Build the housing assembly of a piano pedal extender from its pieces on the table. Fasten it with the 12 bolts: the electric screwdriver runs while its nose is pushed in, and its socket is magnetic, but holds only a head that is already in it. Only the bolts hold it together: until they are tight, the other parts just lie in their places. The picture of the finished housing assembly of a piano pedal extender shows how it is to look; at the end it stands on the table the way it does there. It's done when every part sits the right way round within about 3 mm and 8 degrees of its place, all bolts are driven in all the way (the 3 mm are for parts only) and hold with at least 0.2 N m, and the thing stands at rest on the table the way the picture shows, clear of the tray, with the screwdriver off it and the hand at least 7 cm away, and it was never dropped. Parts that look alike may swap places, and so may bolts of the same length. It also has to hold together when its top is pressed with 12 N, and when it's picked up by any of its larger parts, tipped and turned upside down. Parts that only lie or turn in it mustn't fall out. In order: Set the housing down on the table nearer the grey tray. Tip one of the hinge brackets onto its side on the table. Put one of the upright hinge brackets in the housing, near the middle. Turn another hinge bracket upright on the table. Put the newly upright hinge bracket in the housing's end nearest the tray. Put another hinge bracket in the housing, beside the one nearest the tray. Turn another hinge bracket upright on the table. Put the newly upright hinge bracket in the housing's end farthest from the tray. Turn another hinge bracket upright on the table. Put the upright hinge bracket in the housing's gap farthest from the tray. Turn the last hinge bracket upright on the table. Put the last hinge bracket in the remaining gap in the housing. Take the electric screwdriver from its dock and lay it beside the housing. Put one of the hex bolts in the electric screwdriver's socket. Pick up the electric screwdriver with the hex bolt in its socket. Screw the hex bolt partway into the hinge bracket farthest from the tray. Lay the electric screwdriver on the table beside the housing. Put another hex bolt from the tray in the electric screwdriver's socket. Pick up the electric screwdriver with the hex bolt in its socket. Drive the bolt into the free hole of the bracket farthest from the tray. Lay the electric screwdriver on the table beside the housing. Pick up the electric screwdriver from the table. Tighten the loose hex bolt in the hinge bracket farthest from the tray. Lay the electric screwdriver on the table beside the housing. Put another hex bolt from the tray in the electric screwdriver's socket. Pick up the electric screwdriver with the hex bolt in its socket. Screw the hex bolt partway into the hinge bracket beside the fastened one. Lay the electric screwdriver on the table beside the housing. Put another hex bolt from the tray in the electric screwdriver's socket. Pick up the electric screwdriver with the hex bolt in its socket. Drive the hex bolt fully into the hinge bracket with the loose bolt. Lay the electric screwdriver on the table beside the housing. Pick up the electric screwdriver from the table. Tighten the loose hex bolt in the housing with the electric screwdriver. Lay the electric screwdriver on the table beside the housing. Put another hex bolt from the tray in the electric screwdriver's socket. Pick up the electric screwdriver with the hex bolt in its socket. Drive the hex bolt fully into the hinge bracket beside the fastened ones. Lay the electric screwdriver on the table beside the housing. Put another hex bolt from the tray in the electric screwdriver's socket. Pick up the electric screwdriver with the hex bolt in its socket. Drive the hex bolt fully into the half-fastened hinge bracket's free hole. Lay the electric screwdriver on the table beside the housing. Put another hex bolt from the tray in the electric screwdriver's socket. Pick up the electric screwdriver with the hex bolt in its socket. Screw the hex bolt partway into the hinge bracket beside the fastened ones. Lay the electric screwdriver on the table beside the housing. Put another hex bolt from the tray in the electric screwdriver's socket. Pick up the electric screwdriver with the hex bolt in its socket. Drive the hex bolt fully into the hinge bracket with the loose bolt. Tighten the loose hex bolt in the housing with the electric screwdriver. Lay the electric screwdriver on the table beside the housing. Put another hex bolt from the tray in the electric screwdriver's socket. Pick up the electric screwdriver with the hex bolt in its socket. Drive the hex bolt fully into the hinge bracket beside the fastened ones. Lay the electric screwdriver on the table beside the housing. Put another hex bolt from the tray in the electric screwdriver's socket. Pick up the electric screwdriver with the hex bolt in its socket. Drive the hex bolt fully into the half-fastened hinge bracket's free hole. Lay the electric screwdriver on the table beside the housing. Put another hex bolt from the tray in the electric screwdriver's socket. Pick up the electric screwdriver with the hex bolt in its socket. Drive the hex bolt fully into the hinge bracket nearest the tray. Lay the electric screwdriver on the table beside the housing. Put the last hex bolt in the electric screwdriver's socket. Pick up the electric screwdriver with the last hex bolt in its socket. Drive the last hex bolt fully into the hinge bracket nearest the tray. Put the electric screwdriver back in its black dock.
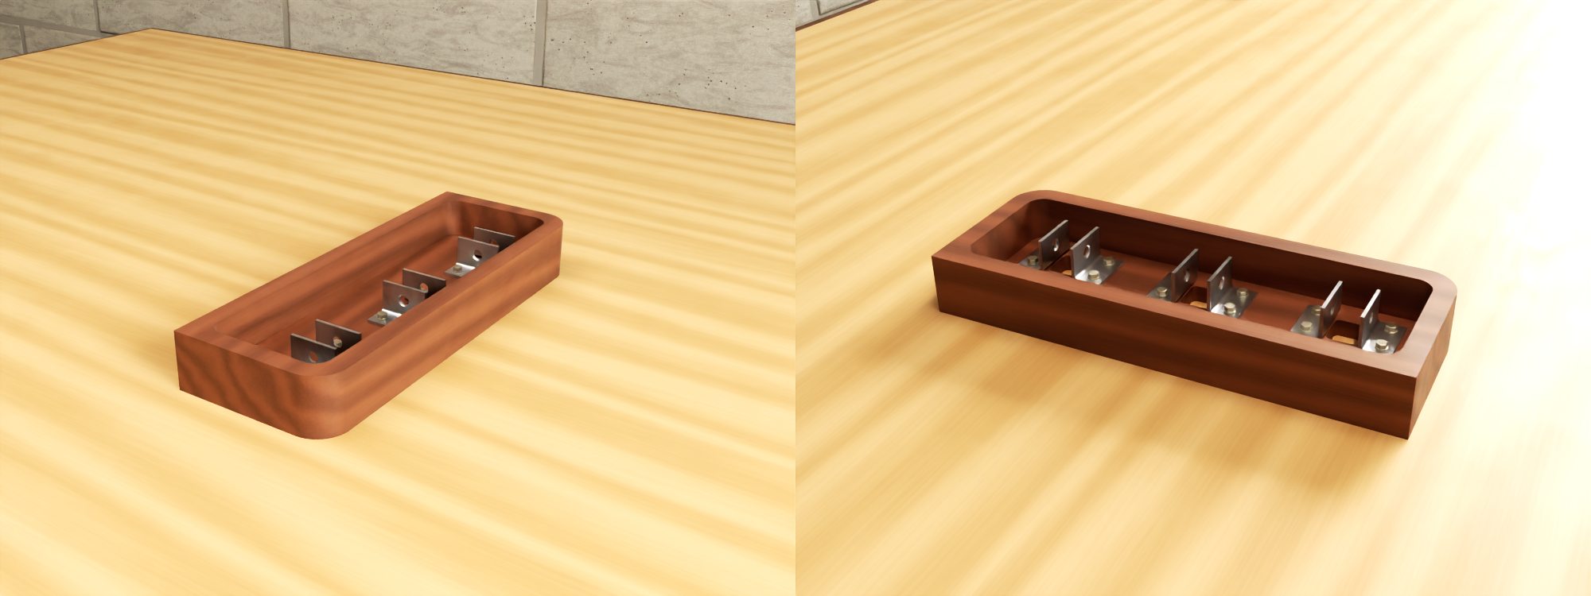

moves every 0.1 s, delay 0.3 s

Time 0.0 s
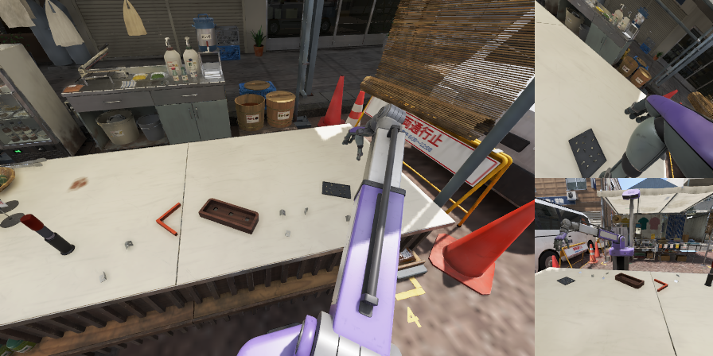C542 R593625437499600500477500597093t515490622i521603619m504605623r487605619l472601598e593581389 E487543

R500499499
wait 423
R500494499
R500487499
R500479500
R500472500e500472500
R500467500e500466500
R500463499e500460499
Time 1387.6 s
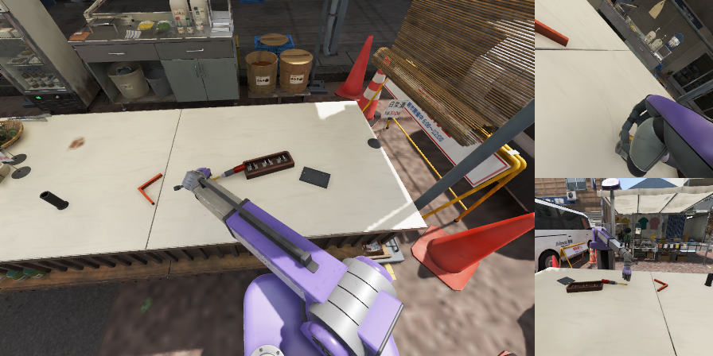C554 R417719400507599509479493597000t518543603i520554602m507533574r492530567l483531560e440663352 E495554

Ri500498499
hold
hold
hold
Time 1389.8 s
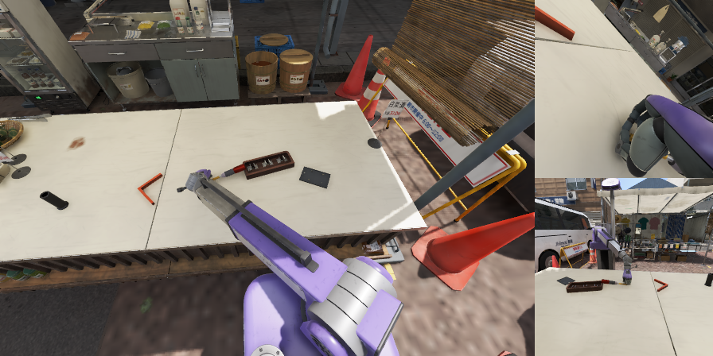C554 R417725403505599509475492597000t518543603i520554602m507533574r492530567l483531560e441668355 E495554

R501499501500499500500
R501499501500497500500
R502499500500495500500
R502499500501493500500
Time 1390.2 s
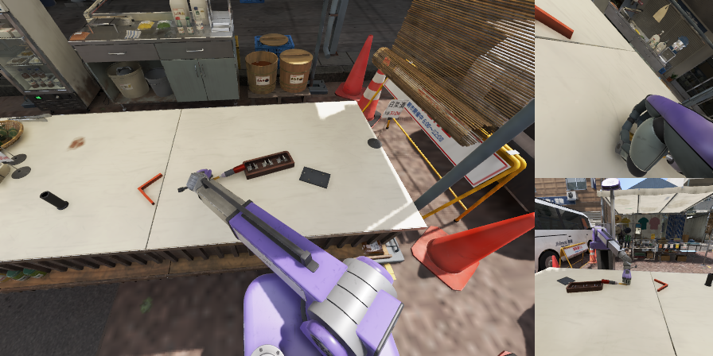C554 R417725403505599509475492597000t518543603i520554602m507533574r492530567l483531560e442668355 E495554

R502499499501492500500
R502499499502493500500
R502499499503495499500
R501499499503498498500
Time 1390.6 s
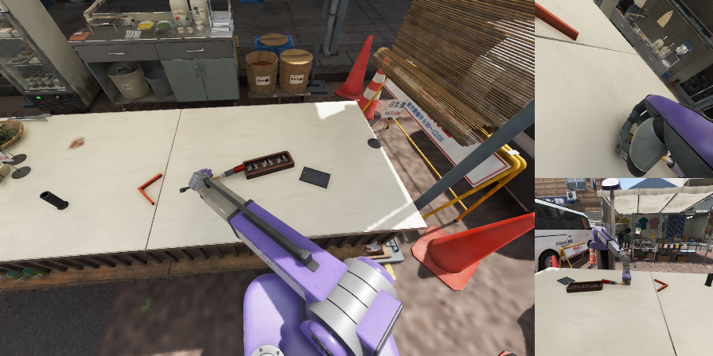C554 R418725403505599510469492595000t518543603i520554602m507533574r492530567l483531560e444668356 E495554

R501499500503500497500
R501500500501501496500
R501499500496502493500
R501498500490503491500
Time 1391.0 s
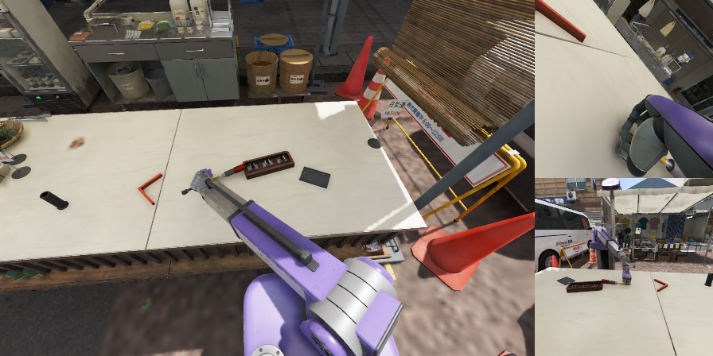C554 R418725403506599514463490592000t518543603i520554602m507533574r492530567l483531560e445669355 E495554

R500499501487504491500
R501499501486504492500
R500498501486504493500
R501499501486503494500
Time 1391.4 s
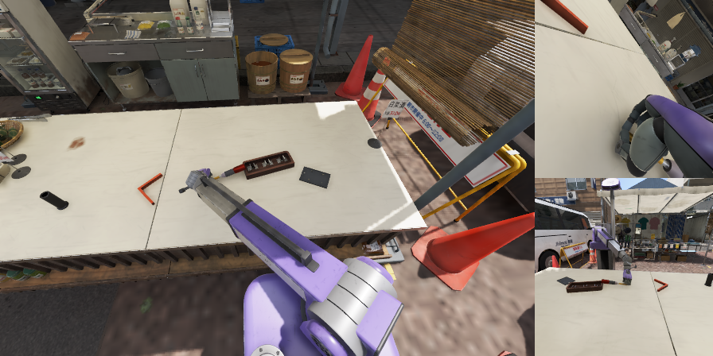C554 R418725403516599506465500594000t518543603i520554602m507533574r492530567l483531560e441667357 E495554

R501499501485503495500
R501499501485504495500
R501498501487504495500
R501498501489503496500
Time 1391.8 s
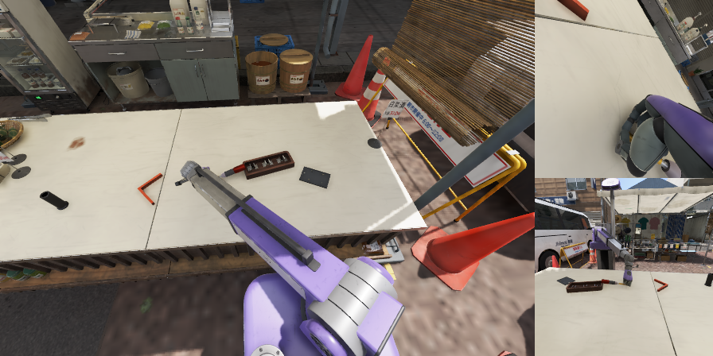C554 R419725403524596487470520593000t518543603i520554602m507533574r492530567l483531560e435664365 E495554

R501499500492501497500
R501499500498500500500t500501499i500499499r500500499l500500501
R501499499507499506500t500501500i500499500r500500499l500500501
R501499498512499511500t500499500i500501500r499500500l501500500
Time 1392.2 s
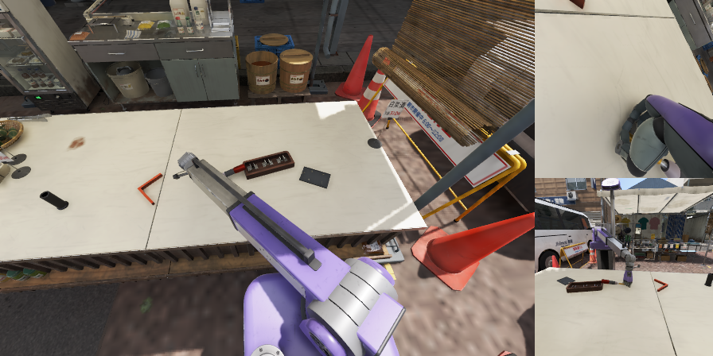C554 R419725402529591471476537590000t518543603i520554602m507533574r492530567l483531560e431661374 E495554

R501498497512499512500r499500500l501500500
R501499498509499511500t500498500i500502500r500500499
R501499498507499510500t500498500i500502501m500500501r501500500l500500501
R501499498508499510500t500494501i499506502m500500505r500501503l500501504
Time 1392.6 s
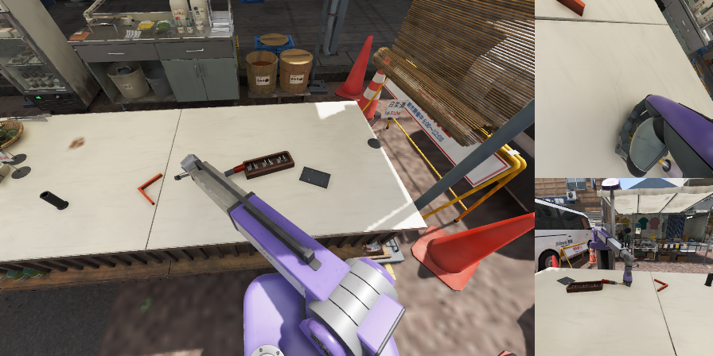C554 R418725403522595478472527592000t518542603i520554602m507533574r492530568l483531560e434662372 E495554

R501499498511498511500m500500506r499502505l500500505
R501499498512497510500m500500506r499502505
Rm500501503r500501503l500500505
Rm500501503r500500502
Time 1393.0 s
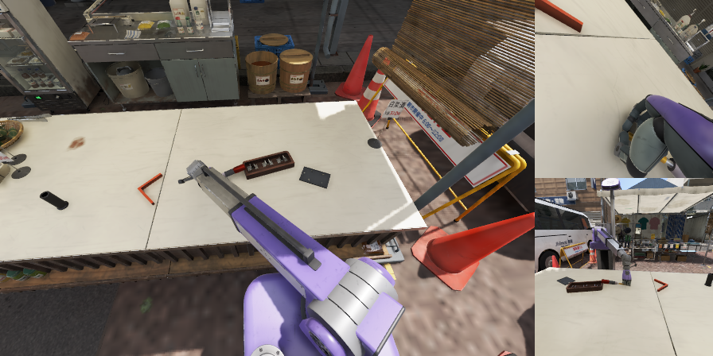C554 R418725402509599489469513594000t518538604i519558603m507533577r492530570l483531561e441663366 E495554

hold
Rm500501502r500500501l500501502
Rm500501502r500500501l500501502
Rr500500501
Rm499501502l500501502
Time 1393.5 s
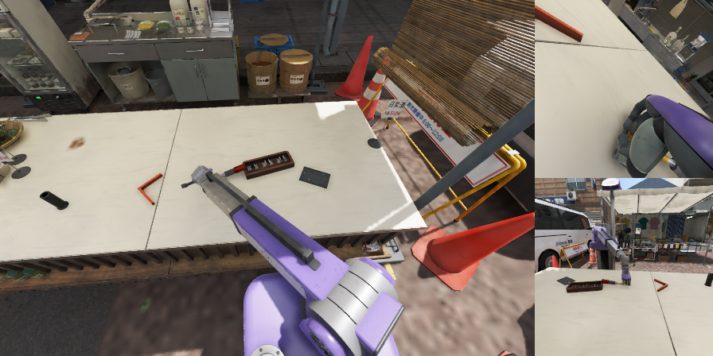C554 R418725403502600498466503594000t518536604i519560604m507534583r492531575l482531567e446666361 E495554

Ri499501501m499501501
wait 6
R501497500
R500495500
R502489500501500501500m500501501
R504483500501500503500r500500501l500500501
R511477501i500499499m500501502
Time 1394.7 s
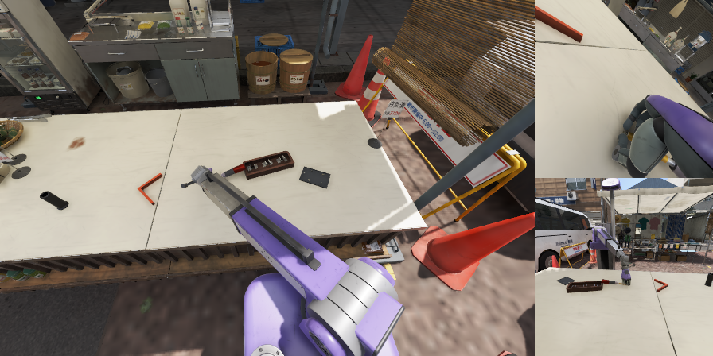C554 R418725403502600498466503594000t518535604i518561605m506535585r492531576l482532569e446666361 E495554

R517475502l500501502
R522475504
R524476505
R523481505
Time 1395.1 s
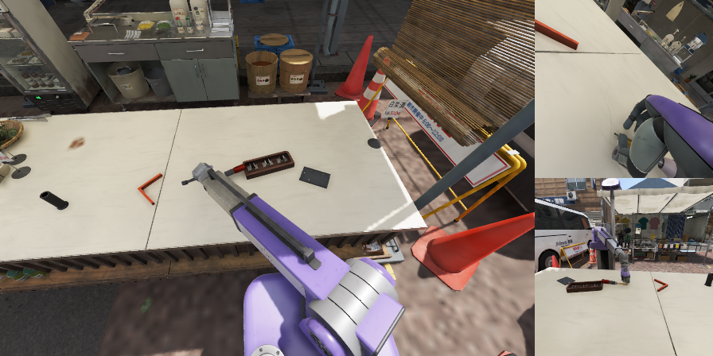C554 R420718403500600499466501594000t518535604i518561605m506536586r492531577l482532569e448661360 E495554

R520486504
R513492502l501500500
hold
R502499500
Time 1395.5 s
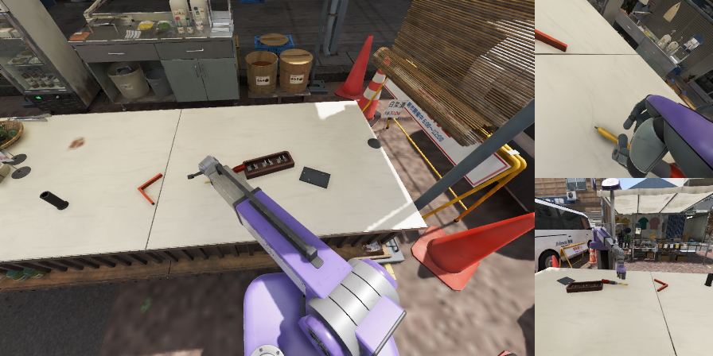C554 R428710405500600499466501594000t518535604i519561604m506536586r492532578l481533571e456654361 E495554

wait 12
Rt500498502i500502503m500501502
Rt500490508i498512511m499507512r499501506l500500502
Rt501474516i499527516m498522528r498511526l498506516
Rt498463516i502537512m498550534r494541543l493526532
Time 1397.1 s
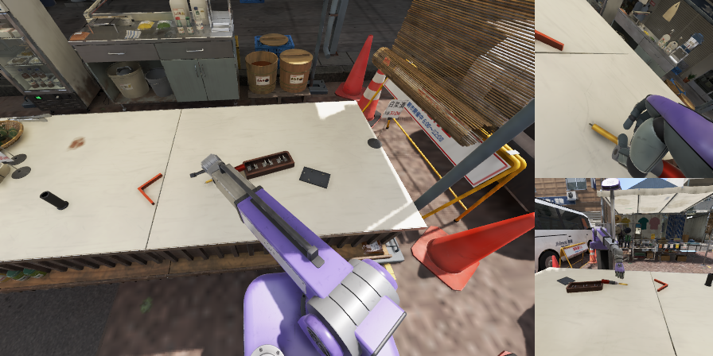C554 R430709405500600499466501594000t518536604i519561604m506536586r492532578l482532570e458652362 E495554

Rt497465509i504530504m499560524r498565536l491551531
Rt498478503i504514500m500548510r500555519l491561514
Rt499489499i502506498r499534501l495545498
Rt500496500m500509499r499517496l500519495
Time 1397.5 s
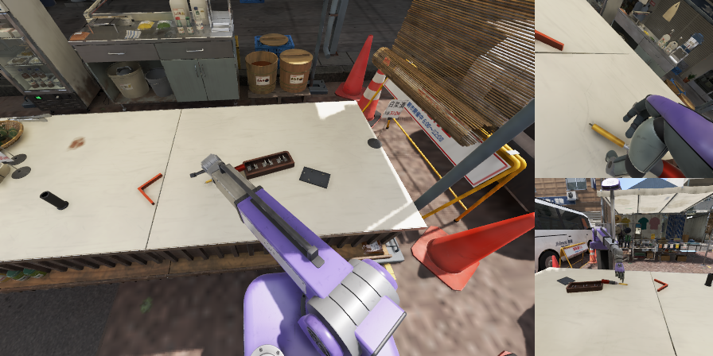C554 R430709405500600499466501594059t518506621i518592621m504568619r490553613l478545594e458652362 E495554

Rt499498500r499510497l500509496
hold
R504498501501499502500t499504500i500497501m500498500r500499499l500499500
R511495503501497506500t500508500i500494502m500494500r500493500l501494503
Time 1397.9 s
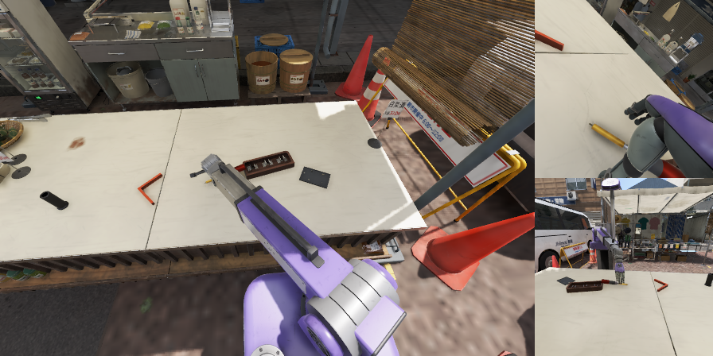C554 R430709405500600499466501594093t516490622i521603619m504604623r488602621l472597601e458652362 E495554

R518493504501495511500t500511500i500491503m500491500r500490500l501493504
R521492505501494514500t500511500i500490503m500489500r500489500
R522494506502493516500t500511500i500490502m500489500r500489500l500495502
R520496506502493517500t500511500i500489501m500488500r500489500l500494503
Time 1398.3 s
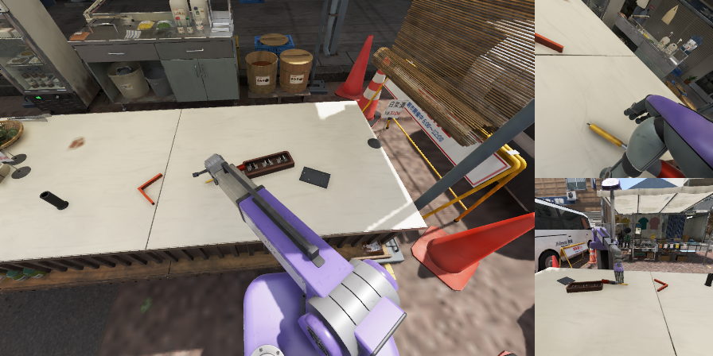C554 R432708406495600499463499593090t515495622i521599620m504601623r488600620l472596601e461652362 E495554

R520498506501493517500i500495501m500498500r500495500
R519499506500494517500t500509500i500495501m500498500r500496500l500495502
R520499506500494517500t501521497i499489501m500494500r500497500l500495501
R520501507500493517500t502532492i499481500m500489499l500496501
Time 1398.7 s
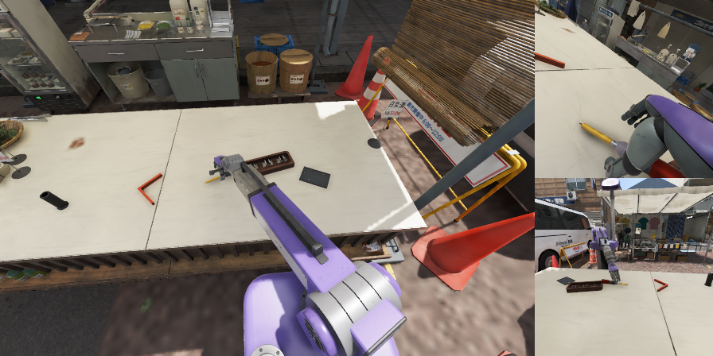C554 R439707408475597500456489589063t515508622i521586623m504587623r488587620l472590604e477654364 E495554

R521502508500493517500t502528492i499483499m500489499
R520501509499494515500t499486502i501505499m500498500r500497500l500498501
R517500507499496512500i501513499m500503500r500499500l500500501
R510499504t498475505i501513500
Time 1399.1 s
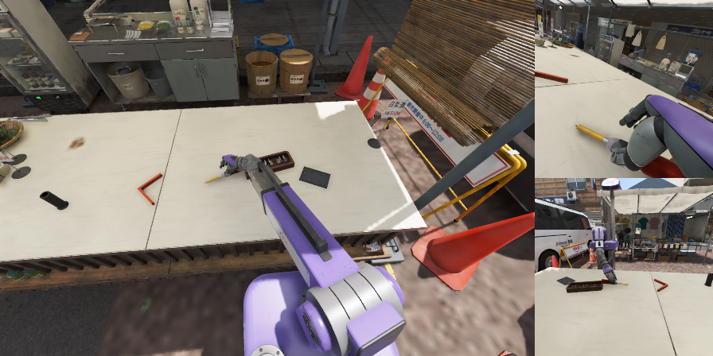C554 R445707411455589497452479585028t516534618i520572624m504580623r488584620l472584606e491660368 E495554

Rm500503500
hold
hold
hold
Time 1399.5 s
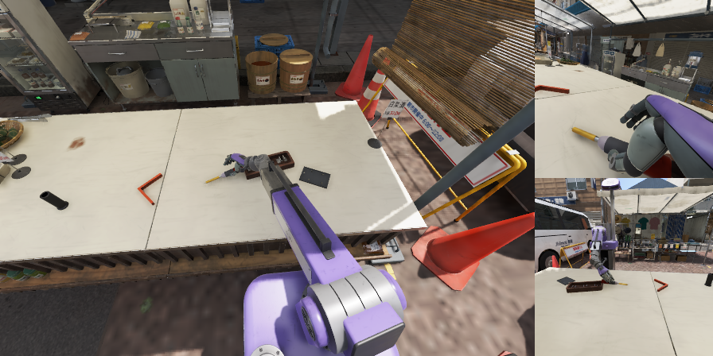C554 R450707413443582494451472583051t515515622i521581623m504581622r488582620l472584606e501666373 E495554

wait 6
R502500500
R503506500500500499500
R504513501
R503518502500500499500
R500519504
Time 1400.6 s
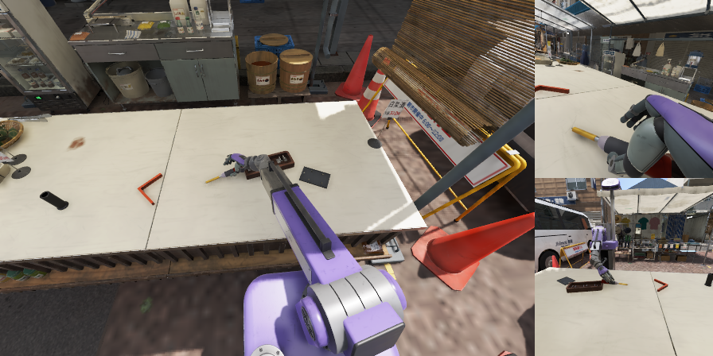C554 R450707413443582494451473583054t515513622i521582623m504582623r488582620l472584606e501666373 E495554

R499517504
R498515504
R499511502
R500507502t500501500m500499500r500498500l500498500
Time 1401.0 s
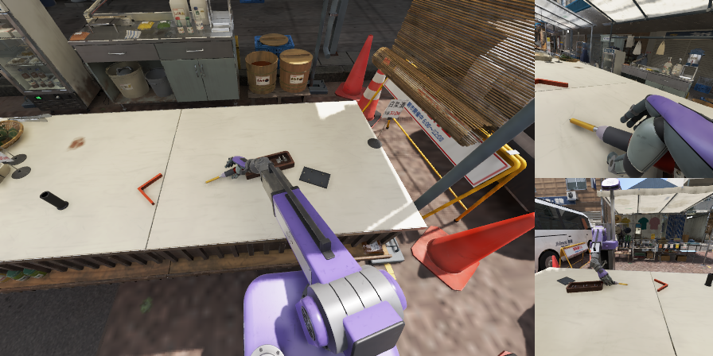C554 R450714415444583494451473583054t515513622i521582623m504582623r488582620l472584606e501671374 E495554

Rt500504500i500497500m500496500r500495500l500495501
R501501500l500497501
Ri500497500m500495500r500496500l501500500
Rt500502500i500497500l500499500
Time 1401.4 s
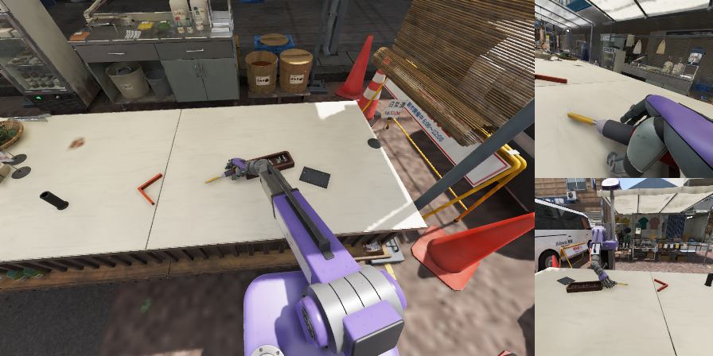C554 R450718416445583494451473583053t515514622i521582623m504582623r488582620l472583606e501675376 E495554

Ri500497500l500498500
Rt500502500
Rt500502500i500497500m500499500
Rt501508499i500494500m500496500r500494500l500494501
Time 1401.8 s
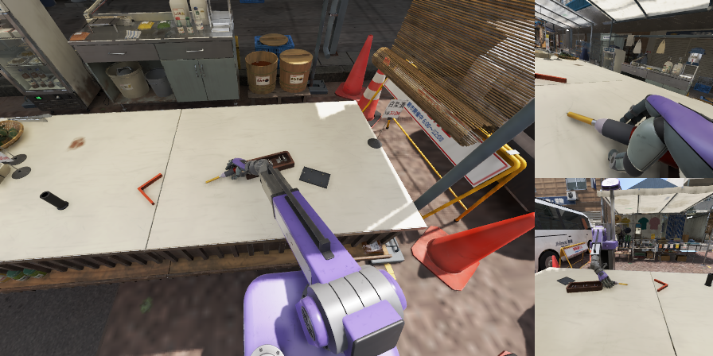C554 R450718416445583494451473583045t515517622i521578623m504577623r488577620l473580607e500675376 E495554

Rt501513497i500491499m500494499l500494501
Rt501514497i500491499m500494499
Rt501512497i500492498m500494499
Ri500495499m500495500r500497500l500496500
Rt500507499i500496500m500496500r500494500l500494500
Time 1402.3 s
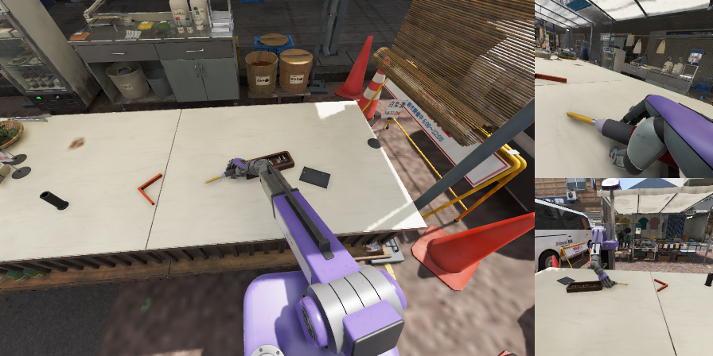C554 R450718416445583494451473583033t516525621i521571623m504573622r488573620l472575607e500675376 E495554

Rr500494500l500494500
hold
Rt501508498i500494499m500496500r500495500l500496500
Rl500496500
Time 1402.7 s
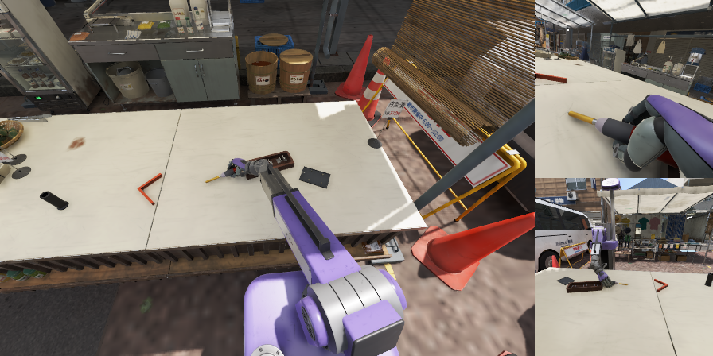C554 R450718416445583494451473583018t516532619i521564622m504566622r488569620l473570608e500675376 E495554

Rt501509498i500494499m500496500r500496500l500496500
Ri499493499l500497500
Rt501509497m500498500r500498500l500498500
Rt502510497i499492499m500498500r500498500l500498500
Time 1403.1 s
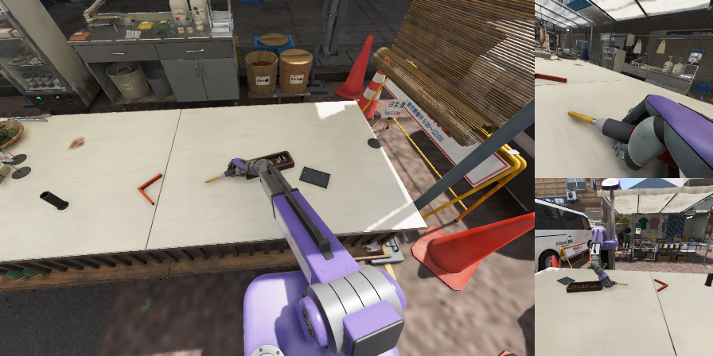C554 R450718416445583494451473583015t515533620i521564622m504563622r488562620l473564608e500675376 E495554

Rt502511497i500491498m500497500r500497500l500498500
Ri500490498l500498500
Rl500498500
Rt502512496i500490498m500499500r500499500
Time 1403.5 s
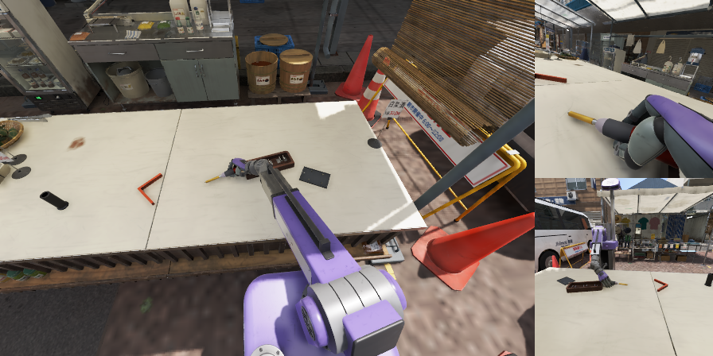C554 R450718416445583494451473583013t515534620i520564623m504560622r488559620l473561608e500675376 E495554

hold
hold
hold
hold
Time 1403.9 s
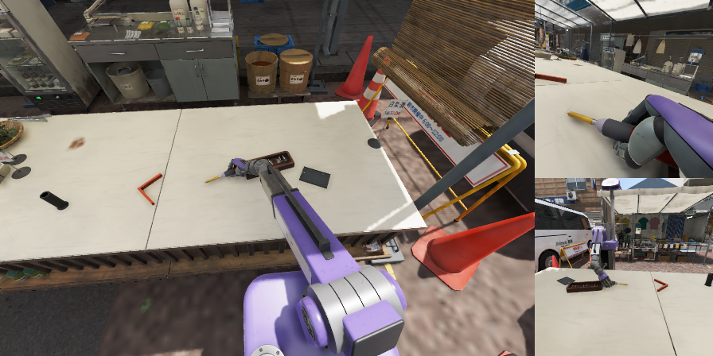C554 R450718416445583494451473583012t515534621i521563623m504558622r488557620l473559608e500675376 E495554

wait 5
R500499499
R500491499
R500480500501499500500
R506466504502498497500
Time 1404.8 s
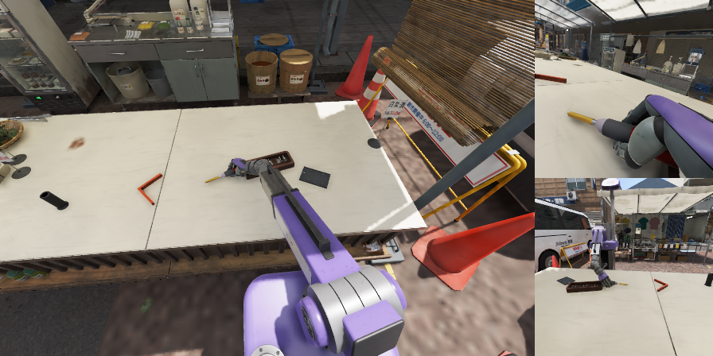C554 R450718416445583494451473583012t515534621i521563623m504558622r488557620l473559608e500675376 E495554

R515458510502496493500
R525456516503494490500
R531459519505492487500
R532464520507491485500i499492498
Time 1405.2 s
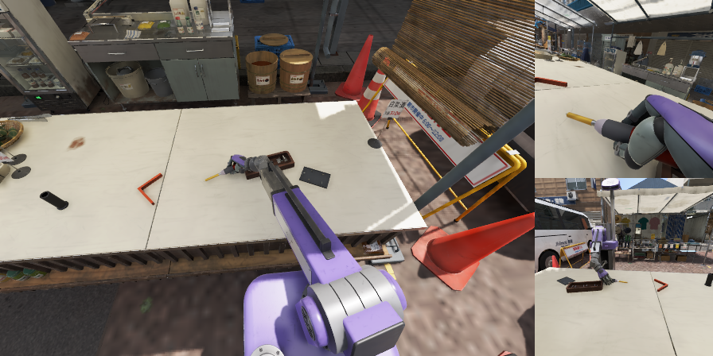C554 R451710416447585494449473582012t514533621i521562623m504558622r488557620l473559608e501670376 E495554

R530467520507490484500
R526471518508490484500t504513495
R523474516508490484500
R519477513509490485500
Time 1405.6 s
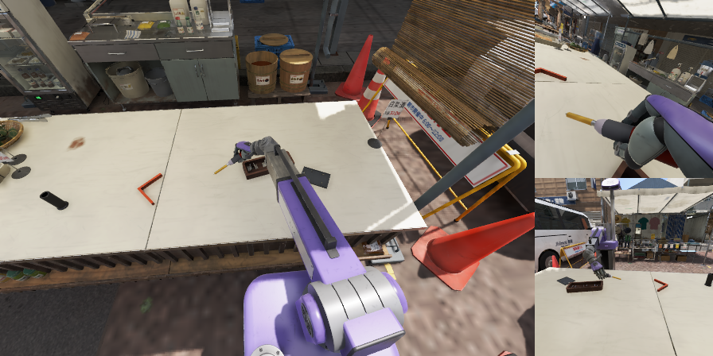C554 R462696424463593496437478574012t514533621i521562623m504558622r488557620l473559608e506653383 E495554

R517478511509490485500
R516478509510490485500
R515479508510490485500
R515480506511490486500
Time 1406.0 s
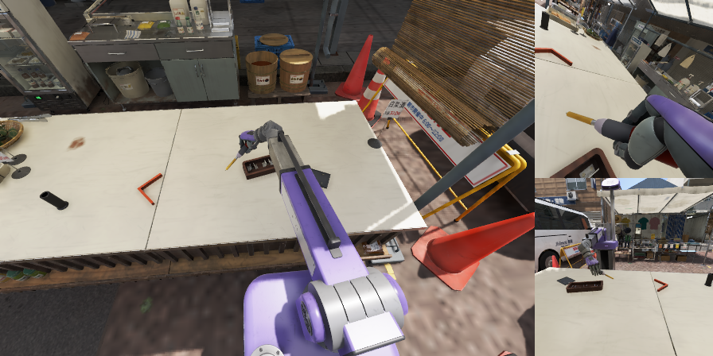C554 R471688430483598503424485563012t515533621i521562623m504558622r488557620l473559608e509640389 E495554

R515481504511490486500
R516484502512491487500
R517486501512491487500
R518488500512490487500
